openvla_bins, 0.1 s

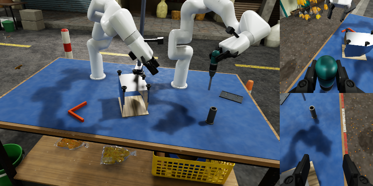R 64 -119 846, 60 72 34, -15 52 -84, 62. L 368 -177 882, -86 50 -7, -35 -50 79, 34. Camera 705, 4 -85 -53

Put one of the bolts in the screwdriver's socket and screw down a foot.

134 117 131 126 136 116 176 114 120 124 129 139 134 0
